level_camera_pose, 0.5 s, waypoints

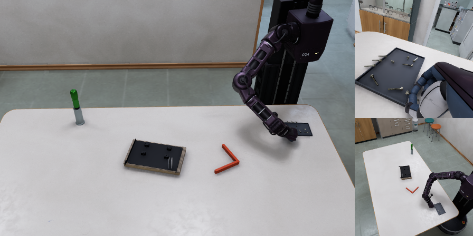R 571 1323 1367, 1 88 47, 100 0 -3, 0, tips 15 34 91, 16 45 92, 6 37 57, -8 34 51, -18 34 46. Base. Camera 1328, 0 66 75, 100 -1 0
R643831592501588547600500497000t500500500i500500500m500500500r500500500l500500500 B500500500

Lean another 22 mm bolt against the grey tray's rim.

R643831592501588547600500498000t500496500i500504500m500500502r500500501l500500501
